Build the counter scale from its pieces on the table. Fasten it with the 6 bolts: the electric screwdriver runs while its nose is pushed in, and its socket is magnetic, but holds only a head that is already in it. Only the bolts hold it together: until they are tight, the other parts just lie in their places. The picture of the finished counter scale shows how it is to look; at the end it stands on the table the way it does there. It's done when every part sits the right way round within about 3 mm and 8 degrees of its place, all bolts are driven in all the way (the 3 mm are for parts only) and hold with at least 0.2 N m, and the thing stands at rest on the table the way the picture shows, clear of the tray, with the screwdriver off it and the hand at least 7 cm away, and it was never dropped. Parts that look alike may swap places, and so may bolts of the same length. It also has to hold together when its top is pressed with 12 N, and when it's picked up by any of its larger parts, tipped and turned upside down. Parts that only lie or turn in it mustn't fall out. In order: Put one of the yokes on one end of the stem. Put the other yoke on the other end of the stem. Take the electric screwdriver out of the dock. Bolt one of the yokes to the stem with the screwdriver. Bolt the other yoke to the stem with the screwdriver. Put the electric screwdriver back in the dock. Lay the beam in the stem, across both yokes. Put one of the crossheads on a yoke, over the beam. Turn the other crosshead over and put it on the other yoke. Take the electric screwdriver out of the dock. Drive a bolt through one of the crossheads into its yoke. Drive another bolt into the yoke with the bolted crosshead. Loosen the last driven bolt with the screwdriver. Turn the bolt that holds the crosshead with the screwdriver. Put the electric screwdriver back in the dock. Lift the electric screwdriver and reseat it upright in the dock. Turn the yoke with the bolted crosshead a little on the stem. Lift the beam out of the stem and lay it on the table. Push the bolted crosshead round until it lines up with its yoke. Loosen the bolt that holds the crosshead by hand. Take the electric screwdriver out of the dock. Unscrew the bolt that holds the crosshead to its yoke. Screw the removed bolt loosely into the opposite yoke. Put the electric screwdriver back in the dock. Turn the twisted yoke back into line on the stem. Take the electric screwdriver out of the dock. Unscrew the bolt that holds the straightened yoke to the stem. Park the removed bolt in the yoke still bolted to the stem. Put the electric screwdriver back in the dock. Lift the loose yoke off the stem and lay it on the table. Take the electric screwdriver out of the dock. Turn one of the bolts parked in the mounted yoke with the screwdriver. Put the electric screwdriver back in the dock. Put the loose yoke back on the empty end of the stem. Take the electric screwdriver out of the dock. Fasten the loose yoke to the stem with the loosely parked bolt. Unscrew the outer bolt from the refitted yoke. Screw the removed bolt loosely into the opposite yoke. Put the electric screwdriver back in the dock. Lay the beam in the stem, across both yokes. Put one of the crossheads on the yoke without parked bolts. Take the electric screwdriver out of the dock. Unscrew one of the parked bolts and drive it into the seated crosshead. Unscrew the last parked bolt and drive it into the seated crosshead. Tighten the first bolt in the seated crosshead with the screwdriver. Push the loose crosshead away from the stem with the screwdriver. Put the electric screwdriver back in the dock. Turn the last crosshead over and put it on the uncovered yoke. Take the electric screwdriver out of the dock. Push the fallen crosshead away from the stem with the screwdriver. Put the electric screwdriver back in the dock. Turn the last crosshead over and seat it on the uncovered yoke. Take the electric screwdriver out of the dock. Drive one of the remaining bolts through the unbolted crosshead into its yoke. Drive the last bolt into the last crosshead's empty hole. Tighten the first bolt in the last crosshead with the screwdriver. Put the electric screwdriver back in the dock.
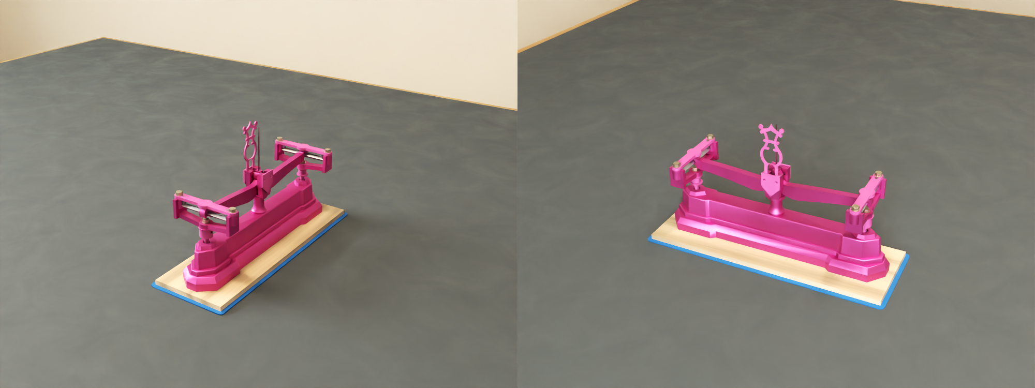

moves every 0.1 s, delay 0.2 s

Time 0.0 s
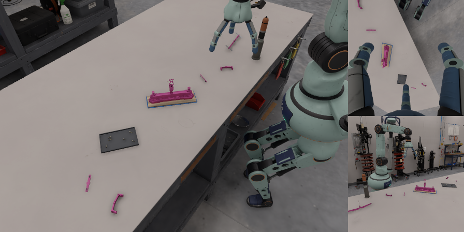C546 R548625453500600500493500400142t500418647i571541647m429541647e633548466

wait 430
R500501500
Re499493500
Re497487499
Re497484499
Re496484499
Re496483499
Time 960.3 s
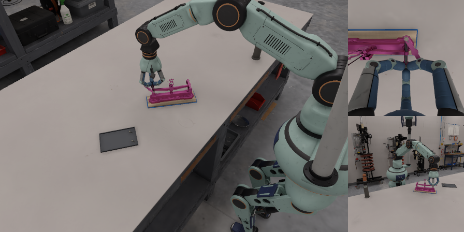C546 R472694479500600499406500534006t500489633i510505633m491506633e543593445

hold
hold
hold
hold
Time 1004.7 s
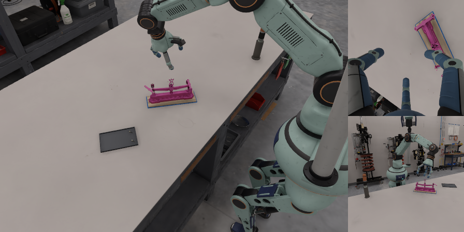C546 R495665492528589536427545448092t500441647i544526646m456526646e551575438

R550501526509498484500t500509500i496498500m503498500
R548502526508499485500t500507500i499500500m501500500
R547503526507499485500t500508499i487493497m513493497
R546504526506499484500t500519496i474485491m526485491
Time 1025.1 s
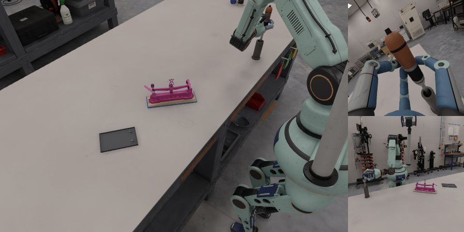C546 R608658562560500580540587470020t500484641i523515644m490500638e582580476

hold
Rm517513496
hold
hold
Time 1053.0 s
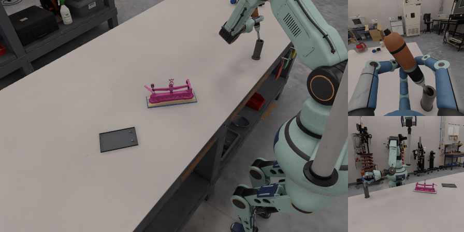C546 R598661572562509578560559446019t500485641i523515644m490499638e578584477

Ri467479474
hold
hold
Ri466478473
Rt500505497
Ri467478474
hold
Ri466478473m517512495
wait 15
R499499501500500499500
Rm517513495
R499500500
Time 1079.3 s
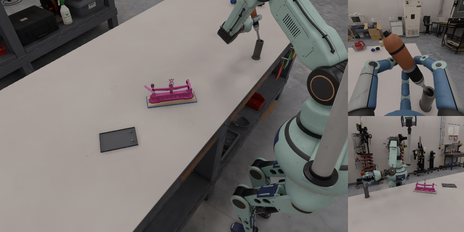C546 R597661573562508578563555444031t500477646i522514647m480509645e578586477

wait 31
Rm500501500
Ri497497499
hold
hold
hold
hold
hold
hold
hold
hold
hold
hold
hold
Rm501501500
hold
hold
hold
hold
hold
hold
hold
hold
hold
R500500500499500500500i498498499
Ri499500500m500501500
Rt500498500i502501500m498501500
hold
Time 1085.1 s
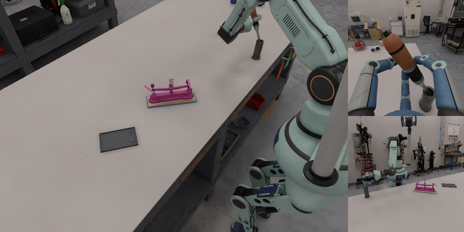C546 R597661573562509578563554444032t500477646i522515647m480509645e578585477

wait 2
Rt500497501i501500500m498502501
Ri501499500m498503501
Rt500496500i502500500m496504501
hold
Rt500498500
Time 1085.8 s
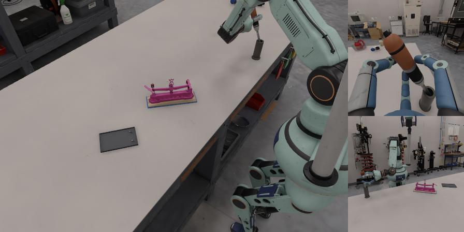C546 R597661573562509578563554444039t500473647i524515647m477512646e578585477

Rm499501500
Rt500498500i502500499m498502500
hold
Rt500497500i503501500m498502500
hold
Rt500497500i503502500m498501500
Rm498501500
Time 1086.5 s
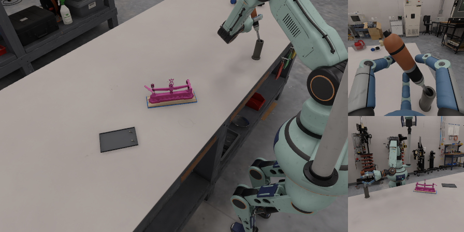C546 R597661573562509578563554444050t500467647i529516647m472516647e578585477

Rt500499500i501501500
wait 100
R499500498
R497500496
R495500493
R494500491
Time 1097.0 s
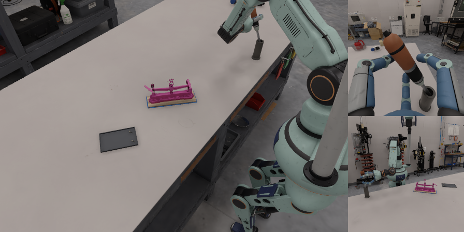C546 R596661572562509578563554444053t500465647i530517647m470517647e577585476

R493501490
R493502490t500501500i498499500m502499500
R495504490501500500500t500505499i494496498m506496498
R498507491501499499500t500510497i488493496m513493496
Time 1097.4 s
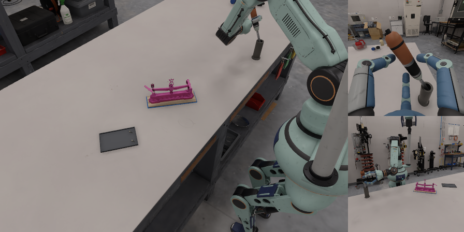C546 R594661569562509578563554444053t500465647i530517647m470517647e576584475

R502511492501499499500t500517494i480488491m521488491
R505514493502500499500t500516494i481489491m519489491
R506517494502500499500t500514495i483491492m516491492
R507518495502499499500t500505500i495497500m505497500
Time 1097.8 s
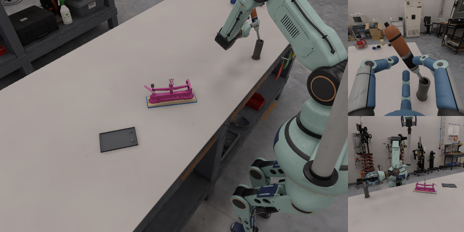C546 R593665564561507579564554446018t500480642i514508640m487508641e574587475

R508518495502499499500t500488507i515509510m484509510
R509517495502499499500t500489507i513508509m487509509
R508518495502499499500
R507517495502499499500t500501501i502501502m499501502
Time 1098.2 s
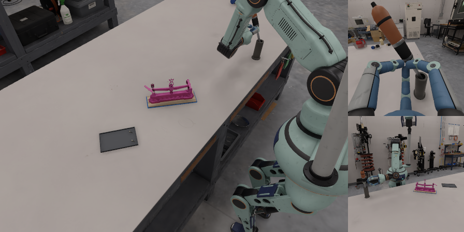C546 R597673562561503579565555448017t500481645i514508643m486507644e573593478

R506515496
R506513497501499499500t500502500i498499500
R505509497
R503506498
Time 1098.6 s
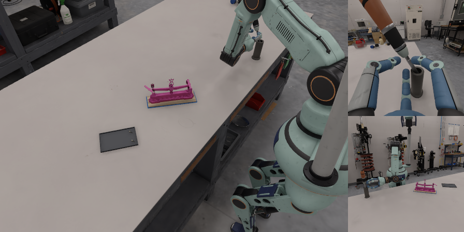C546 R599679560560501580566556450027t500479647i519511647m482511647e573597480

hold
hold
hold
hold
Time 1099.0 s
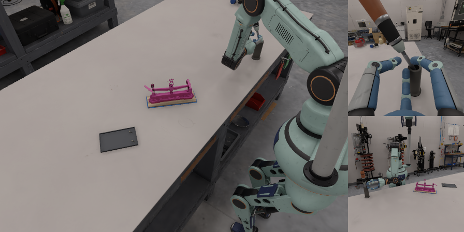C546 R601682559559500581567555451024t500480647i517510647m482510647e573600482

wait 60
R501500501
R502500502501500500500
R503500503
R504500504
R504501504
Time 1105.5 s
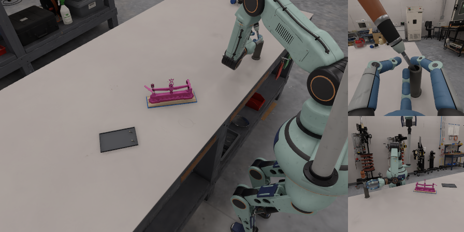C546 R601682560559499581567556451024t500480647i517510647m482510647e574600482

R503501504
R503501504m500501500
R504500504
R500500499
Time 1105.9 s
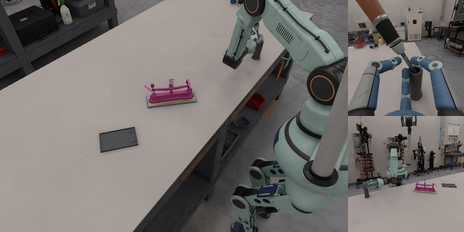C546 R603682562559499581567556451023t500480647i517510647m483508646e575601483

Rm500504500
Rm500504500
hold
Rm500504501
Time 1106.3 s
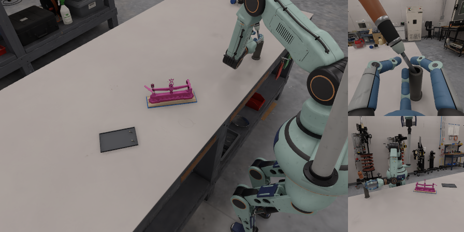C546 R603682562559499581567556451023t500480647i517510647m483508646e575601483

Rm500505501
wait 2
Rm499505501
Rt500503500i498499500m502503501
Rt500504498i496498498m503500499
Rt500505498i494497497m505499498
Ri495497498m505498498
Rt500502499
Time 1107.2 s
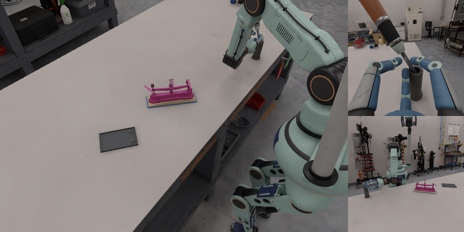C546 R603682562559499581567556451018t500483646i515508646m485508646e575601483

hold
Rt500501500i499499500
Rm501500500
Ri499500500
Rt500501500i499500500m501499500
Rm501500500
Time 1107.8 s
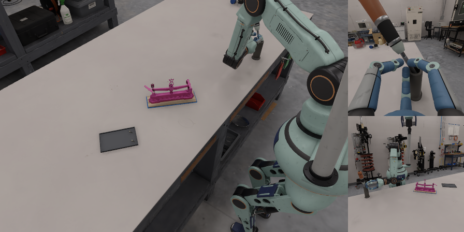C546 R603682562559499581567556451008t500487645i510506644m490506644e575601483

Rt500501500m501499500
Rt500501500i499499500
Rt500501500m501499500
Rt500501500i499499500
Rt500501500i499499500
Rt500501500m501500500
Rt500501500i499500500
Rt500501500m501499500
Rt500501500i499500500m501499500
Rt500501500m501499500
Rt500501500i499499500
Rt500501500m501499500
Rt500501500i498499500
Rt500501500m502499500
Ri498499499
Rt500502500m502499499
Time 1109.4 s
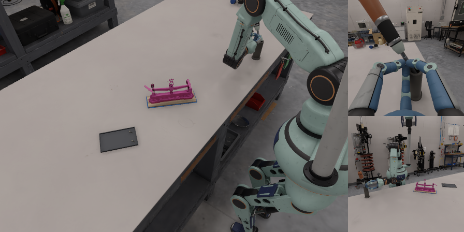C546 R603682562559499581567556451001t500491645i507504645m493504645e575601483

Ri498499499
Rt500502499m502499499
Rt500502499i497499499
hold
hold
Rm503499499
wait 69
Rt500498502i503501502m498502502
hold
R500500499t500495501i506503501m495503501
R499500499t500494500i506504501m493505501
R499500499t500497499i502502500m496503500
R499500499t500494500i505503500m494503500
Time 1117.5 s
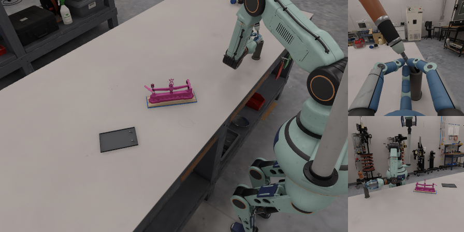C546 R603682561559499581567556451008t500488647i511506646m490506646e575601483

R499500499m496502500
R499499500m497501500
R500498501
R500498501
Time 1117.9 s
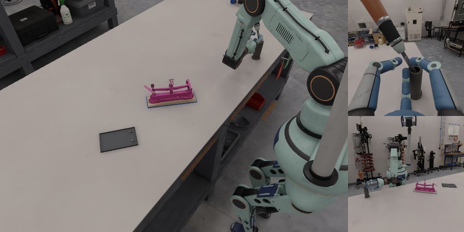C546 R602682561559499581567556451022t500481647i516509647m483510646e574601482

hold
R500499500
hold
hold
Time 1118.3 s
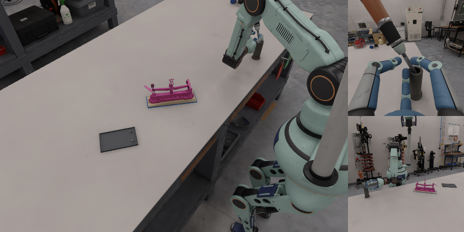C546 R602681561559499581567556451023t500480647i517510647m483509646e575600482

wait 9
R500500501
R501500501
R501500501
R501500502
R502500503
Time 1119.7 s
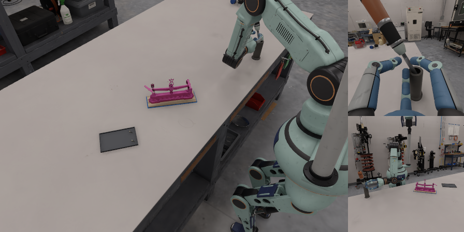C546 R602681562559499581567556451023t500480647i517510647m483509646e575600482

R502499503
R502499502
R502500502
R502500502m501501500
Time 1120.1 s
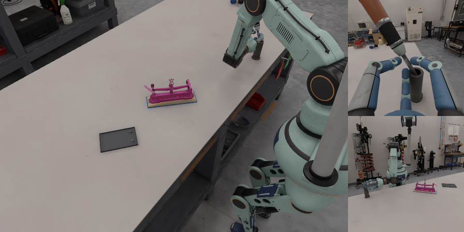C546 R603681563559499581567556451023t500480647i517510647m483509646e575600483

R502500503
R502500503
R502500502m501502501
R502500502
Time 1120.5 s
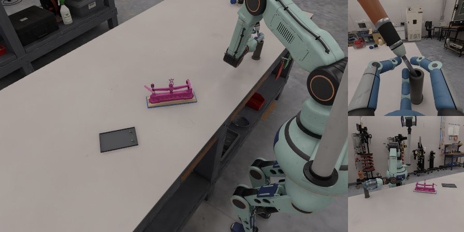C546 R604681564559499581567556451022t500481647i517510647m483509646e576600483

R502500502
R502500502
R502500502
R502500502m501501499
